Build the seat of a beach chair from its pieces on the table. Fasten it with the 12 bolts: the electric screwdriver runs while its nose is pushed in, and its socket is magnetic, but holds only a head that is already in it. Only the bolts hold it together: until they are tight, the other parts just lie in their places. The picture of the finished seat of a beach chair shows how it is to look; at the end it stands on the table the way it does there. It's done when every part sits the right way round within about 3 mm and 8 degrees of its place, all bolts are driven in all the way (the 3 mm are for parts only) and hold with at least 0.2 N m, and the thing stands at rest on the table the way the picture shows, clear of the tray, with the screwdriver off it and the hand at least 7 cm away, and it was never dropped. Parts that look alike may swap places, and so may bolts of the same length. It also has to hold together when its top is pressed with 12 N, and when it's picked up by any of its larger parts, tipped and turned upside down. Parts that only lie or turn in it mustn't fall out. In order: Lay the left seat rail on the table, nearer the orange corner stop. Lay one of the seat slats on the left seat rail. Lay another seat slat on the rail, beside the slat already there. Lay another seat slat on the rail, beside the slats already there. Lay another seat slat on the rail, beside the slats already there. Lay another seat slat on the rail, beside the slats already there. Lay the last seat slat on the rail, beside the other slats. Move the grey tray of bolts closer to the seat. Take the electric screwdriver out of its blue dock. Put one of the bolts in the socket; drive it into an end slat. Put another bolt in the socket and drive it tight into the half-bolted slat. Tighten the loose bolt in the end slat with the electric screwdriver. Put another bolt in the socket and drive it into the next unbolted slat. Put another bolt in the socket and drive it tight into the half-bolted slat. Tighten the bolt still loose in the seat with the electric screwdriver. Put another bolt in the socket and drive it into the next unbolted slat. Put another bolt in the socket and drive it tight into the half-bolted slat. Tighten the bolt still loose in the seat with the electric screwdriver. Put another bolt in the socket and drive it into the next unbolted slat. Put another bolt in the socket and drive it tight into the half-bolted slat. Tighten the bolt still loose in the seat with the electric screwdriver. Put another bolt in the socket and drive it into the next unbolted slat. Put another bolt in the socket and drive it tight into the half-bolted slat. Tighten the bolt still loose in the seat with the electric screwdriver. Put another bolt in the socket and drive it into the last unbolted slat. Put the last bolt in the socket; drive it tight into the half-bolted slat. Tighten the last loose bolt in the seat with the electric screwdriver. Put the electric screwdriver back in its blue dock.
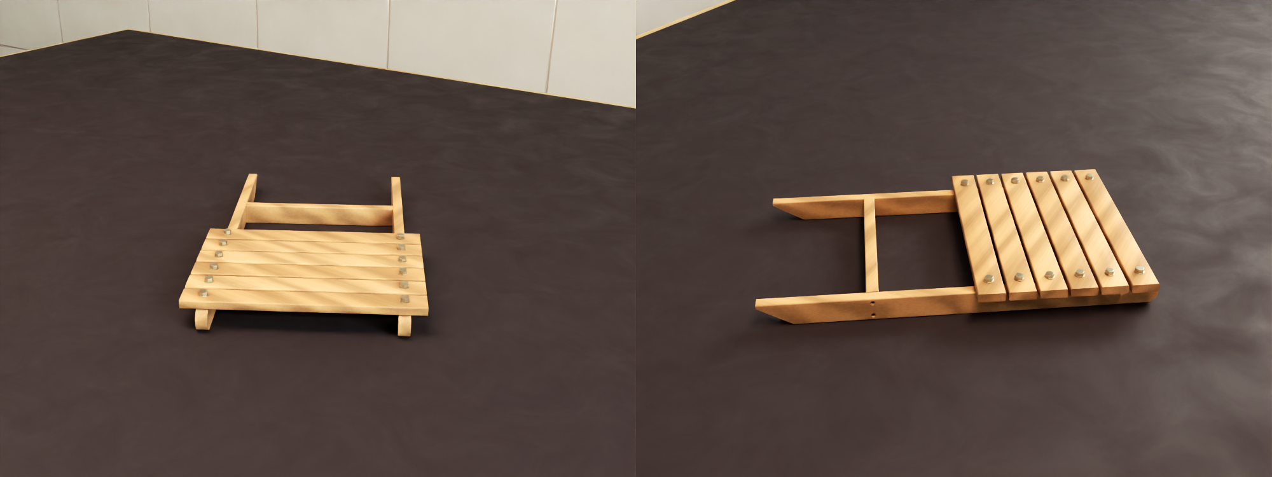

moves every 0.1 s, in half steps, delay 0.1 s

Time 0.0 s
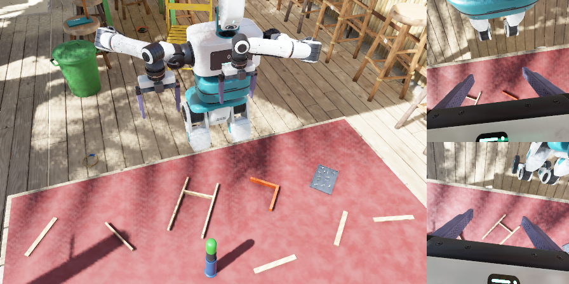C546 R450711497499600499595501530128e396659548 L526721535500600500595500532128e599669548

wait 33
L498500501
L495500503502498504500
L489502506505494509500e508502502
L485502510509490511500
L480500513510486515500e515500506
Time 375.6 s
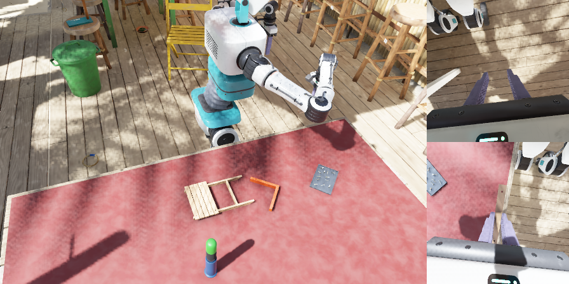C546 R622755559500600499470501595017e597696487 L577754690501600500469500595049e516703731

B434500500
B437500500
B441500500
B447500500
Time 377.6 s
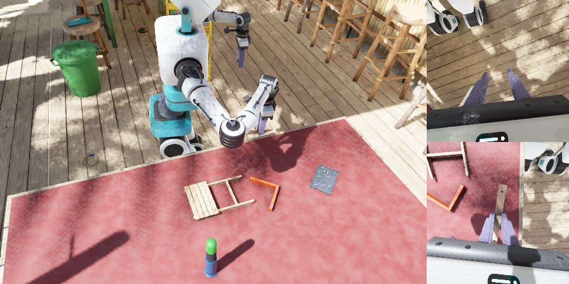C546 R554755515500600499493501600017e514694451 L543754654501600500491500600049e492706706

R487500484500504500500 L511498483500504500500e515496490 B500500438
R488500486500504500500 L510498485500506500500 B500500433
R489502488500504500500 L510500485 B500500429
R489500488500504500500 L507502487499502498500 B500500427
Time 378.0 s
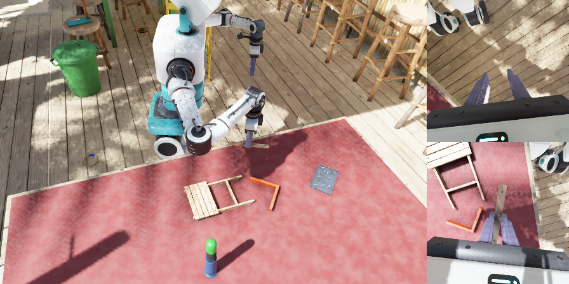C546 R538755495500600500515500599017e484691441 L558753632500600500514500599049e519706694

R491498491500504500500 L505500488499504498500 B500500424
R490500494 L503500489 B500500421
R491500496500502500500 L501500490500502500500 B500500419
R494500497 L501500493500502500500 B500500418
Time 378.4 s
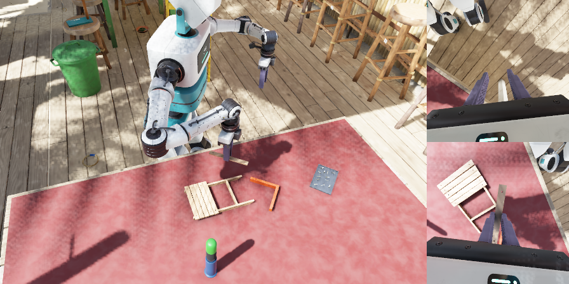C546 R514755476500600499541501591017e448690438 L569754604500600499539501592049e546706674

R496500497500502500500 L502500495 B500500418
R496500497 B500500418
R497500499 L499500498 B500500418
B500500418
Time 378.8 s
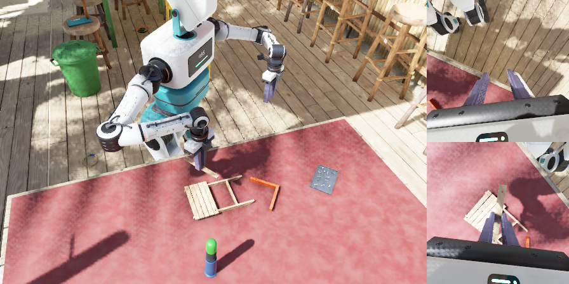C546 R486755464500600500563500577017e412690445 L572754573500600499562501579049e568707646

B500500420
R503500501 L502500504 B500500422
R507500501 L502500508 B500500424
R509500500501498502500 L502500508500498500500 B500500427
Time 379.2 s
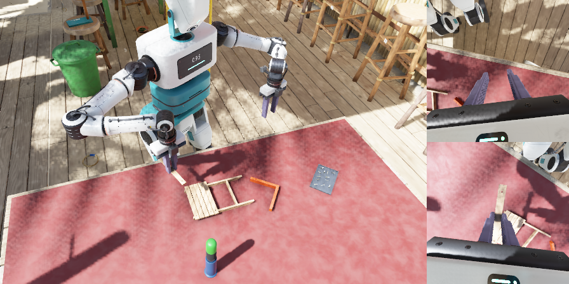C546 R457755461500600500580500559017e381690460 L567754545500600499579501561049e582707617

R509500500500496500500 L503500510 B500500431
R511500499500496500500 L506500511500498500500 B500500436
R515498498 L507498512499496498500 B500500440
R516498496500496500500 L508500514 B500500444
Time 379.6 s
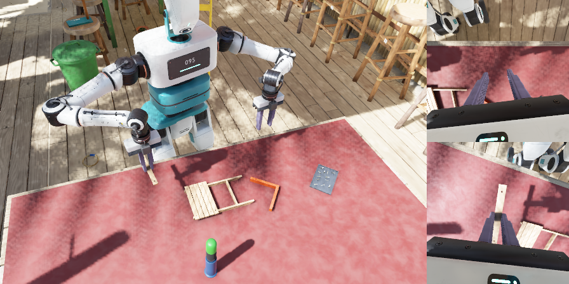C546 R434755463500600500590500543017e359691477 L559754524500600499590500544049e588706591

R515500494 L508500514500496500500 B500500449
R516500496500496500500 L508500514500494500500 B500500455
R518500495498494501500 L511500517500494500500 B500500461
R521500493498494501500 L512500518500496500500 B500500467
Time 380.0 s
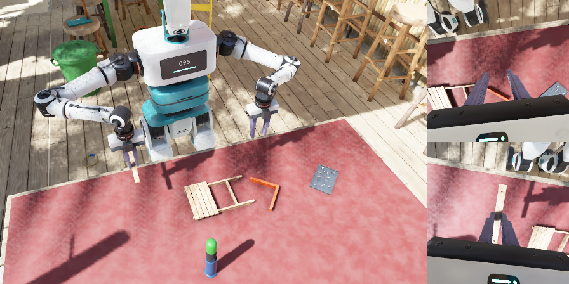C546 R420755466500600500595500530017e348692490 L551754511500600499595500532049e589706574

R521500493500496500500 L512500518500496500500 B500500474
R521500493500494500500 L514500517500494500500 B500500480
R520500491500494500500 L514500517501494502500 B500500487
R523500492500494500500 L514500517501494502500 B500500493
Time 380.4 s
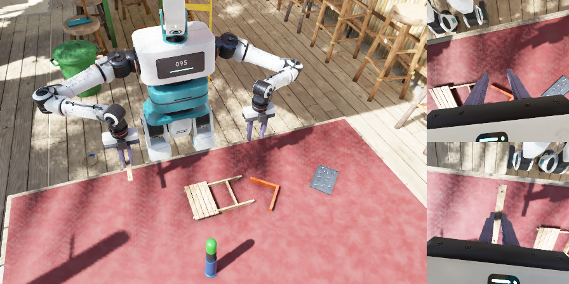C546 R415755468499600500596501527017e344694496 L548754507501600499596500528049e590704567

R523500492500494500500 L515500519500494500500 B505500498
R518500492500496500500 L511500517500496500500 B517500500
R512500493 L509502509500496500500 B530500501
R508502493502498499500 B535500500
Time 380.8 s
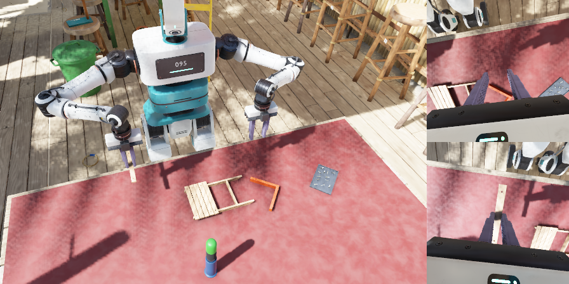C546 R419755465500600499596501529017e348695490 L551753508500600499595500531049e593703568

L502502499 B527500500
hold
R498498505498500501500 L498496505
R497498504
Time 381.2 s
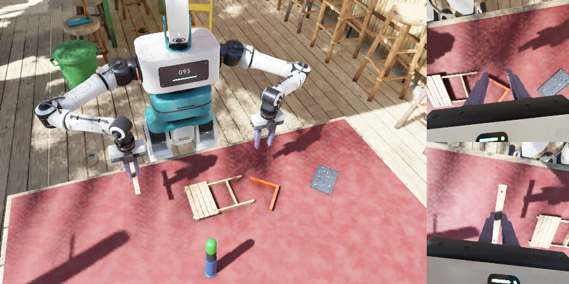C546 R424755453500600501595500530017e352695478 L555754497500600500595500532049e596703559

hold
hold
hold
hold
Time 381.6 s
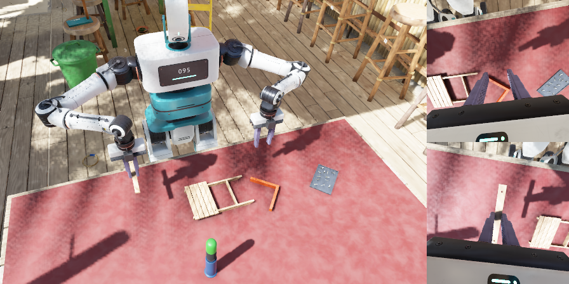C546 R423755454499600500595501530017e352695479 L555754498500600499595500532049e596703559

hold
hold
hold
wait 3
R507498501501500497500 L495498496499500503500
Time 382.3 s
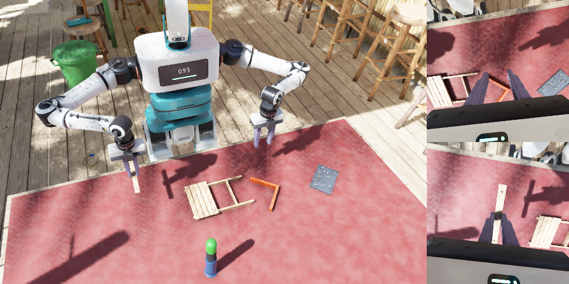C546 R423755454499600500595501530017e352695479 L555754498500600499595500532049e596703559

R522496502503500489500 L484496488497500511500
R544494505507500476500 L467494477493500524500
R569488510512500459500 L447490463488500541500
R589482513517500447500 L432484451485500552503
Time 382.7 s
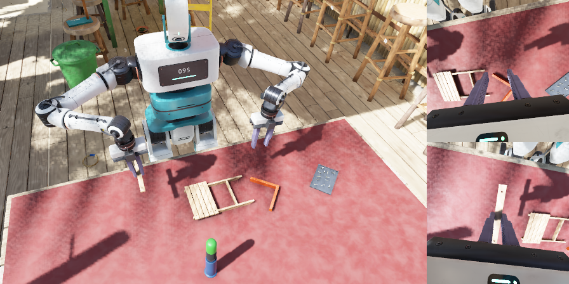C546 R430754455512599504595487530017e352696480 L550753494487599495594514531049e596703560

R601476513518500442500 L423478444482500558500
R606472510518500438500 L419474440479500562500
R607472512517500436500 L421472439479500562495
R604470511520502437500 L423470440479500562494
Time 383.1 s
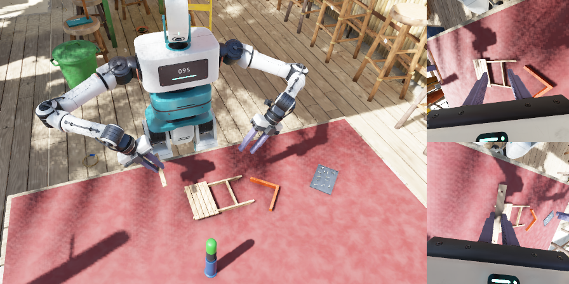C546 R452748458553583518579444525017e350699482 L534747481446582482578557526052e595707562

R603468509520502437500 L423468440480500563500
R602466508518500438500e520550498 L424466441480500563500
R599466509518500438500 L427466442479498562500
R593466508518502438500 L432466444481498561500
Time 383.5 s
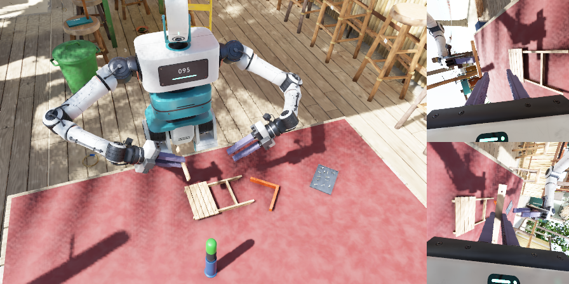C546 R475741461584547528545412514017e353708482 L518740468415545472543589514046e591718560

R587468505517502443500 L437468448483500555500
R573472503515502453500 L449474457487500546500
R550480504511502466500 L464482472491498533503
R529488502505502479500 L478488485493498520500
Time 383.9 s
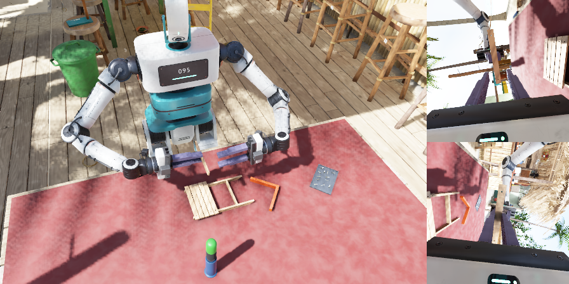C546 R492734462595507531507400501017e364727483 L506734457405506469505600503046e578735553

hold
R503498501502500499500
L500500500500500500497
hold
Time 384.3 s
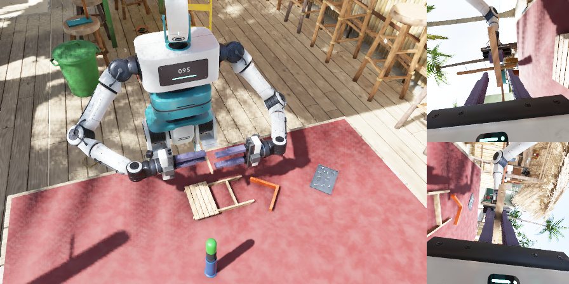C546 R494733462595501531501400499017e368731485 L504733456405499468499600500049e574738551

hold
hold
hold
hold
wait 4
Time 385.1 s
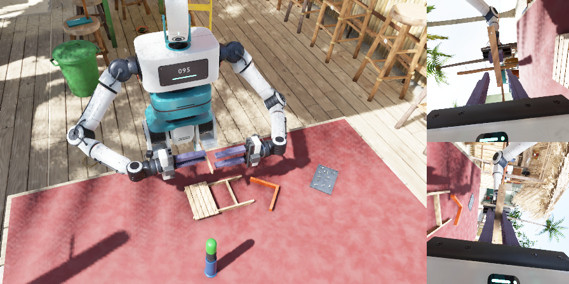C546 R494733462595501531501400499017e368731485 L504733456405499468499600500044e574739551

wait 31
L497500499500500500494
L490500499
L481498494502500499488e501496493
L475498491
L475498491
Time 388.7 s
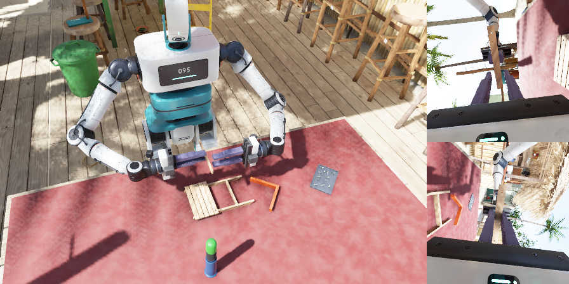C546 R494733462595501531501400499017e368731485 L501733455405500468500600501032e574738551

L481500494
L489500497
hold
hold
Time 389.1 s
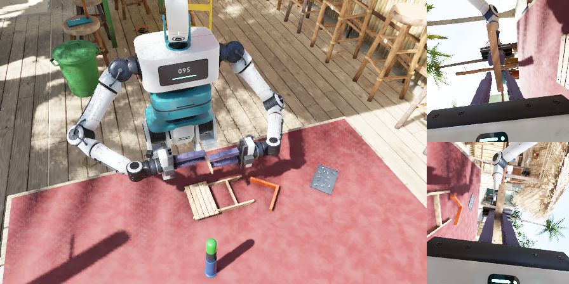C546 R494733462595501531501400499017e368731485 L497733454405500468500600501032e573739549

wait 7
L500500500500500500468
hold
hold
hold
hold
hold
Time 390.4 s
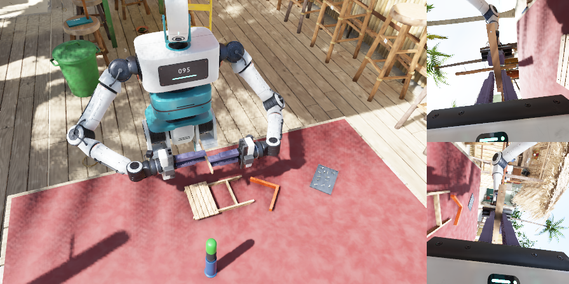C546 R494733462595501531501400499017e368731485 L498733454405500468500600501017e573739549

hold
hold
hold
hold
R500502500
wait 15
R500502500500500500519
hold
hold
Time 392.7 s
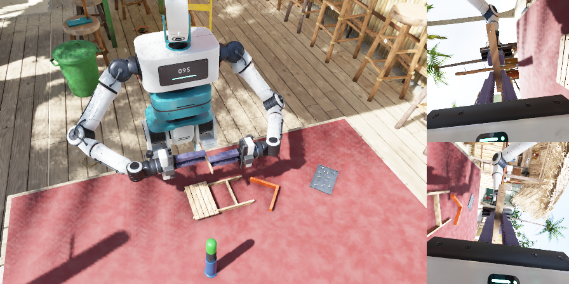C546 R494733462595500531501400499017e368732485 L498733454405500468500600501017e573739549

hold
hold
hold
hold
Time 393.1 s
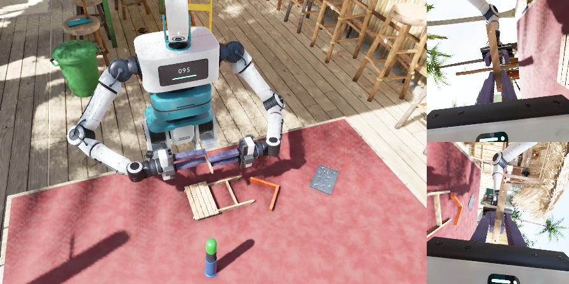C546 R494733462595501531501400499036e368732485 L498733454405500468500600501017e573739549

R492498498
R481498494
R464502492497500504500 L502502499
R447506486496500509505e462468505 L502506499500500496500
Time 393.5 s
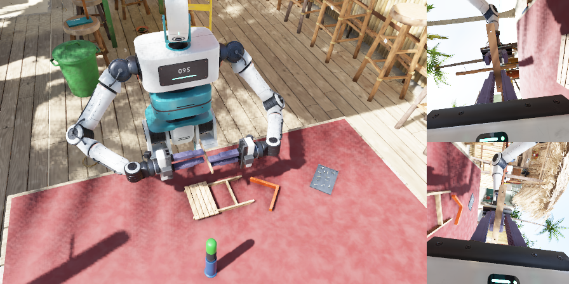C546 R491733461595501531501400499036e367731485 L498733454405500468500600501017e573739549

R431512486494500522500 L505520497505500484500
R417524491488500541500 L513542495510500469500
R409534496482498558500 L524564494513500454500
R404540496480498571500 L532582492518500442500
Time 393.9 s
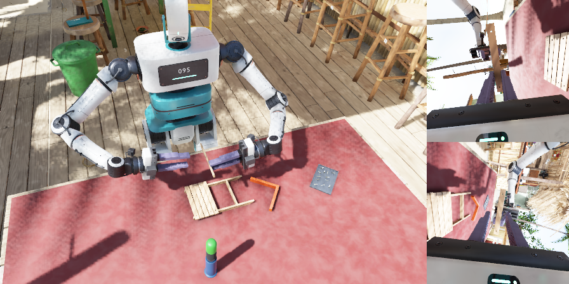C546 R475738459592525529524403507041e356720486 L500740453407517469516598506017e575735547

R400542493478498576500 L538590490521500434500
R395542492478498576505 L543592490520500432500
R390540490476500577500 L544590492520500432500
R390538490476500577503 L545588494521500431500
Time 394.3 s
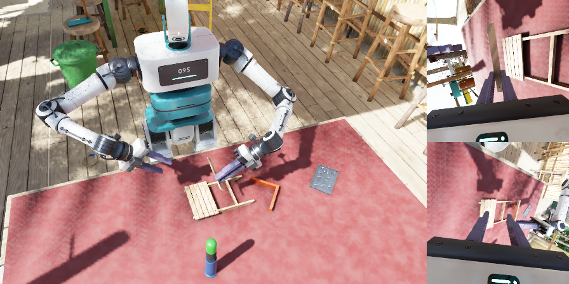C546 R453747457563575521572434523046e348702486 L508759451427563476560577520017e581724540

R391534489478500576500 L546582493521500434500e478458432
R395530492481498572500 L546576493518500438500
R414520493484498559500 L538558495515500448500
R441512496488498541500 L526538497509500463500
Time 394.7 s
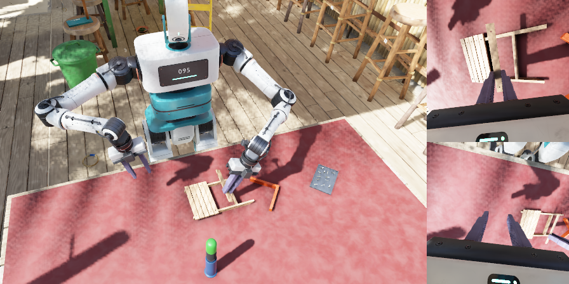C546 R429754454514599504594485530049e350698482 L517777450465593489588537529017e577715525

R468508499493498524500 L515520498505500479500
hold
L500502500
hold
